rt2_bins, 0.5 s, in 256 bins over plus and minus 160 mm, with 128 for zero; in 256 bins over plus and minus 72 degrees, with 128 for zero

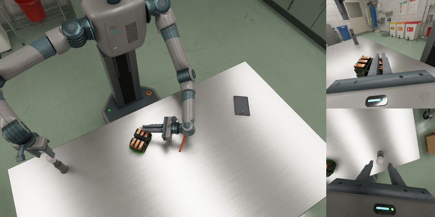R 488 -600 244, -1 1 -100, -50 -87 0, 56. L 518 -103 97, -57 -78 -26, -81 58 1, 11. Base. Camera 1089 -296 1293, -46 25 -85, 48 88 0

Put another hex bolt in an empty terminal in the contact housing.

0 128 128 128 128 128 128 143 129 128 127 128 128 128 255 128 128 128
